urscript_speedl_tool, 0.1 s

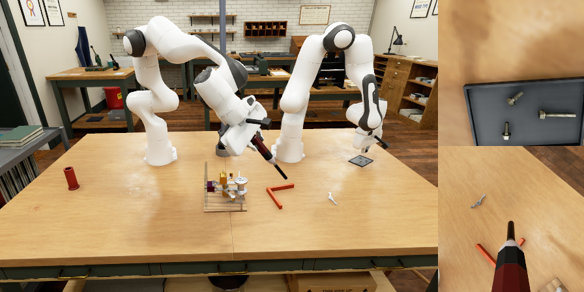R 123 354 757, 61 79 2, -54 44 -72, 28. L 774 613 1198, 0 100 0, -86 0 -51, 9. Camera 674, -1 43 90, 100 1 0

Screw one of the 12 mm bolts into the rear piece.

speedl(in_tool([0.000, 0.000, 0.000, 0.00, 0.00, 0.00]), a=5) # right
rq_move(255) # right
speedl(in_tool([-0.002, -0.009, 0.078, 0.00, 0.00, 0.00]), a=5) # left
rq_move(225) # left
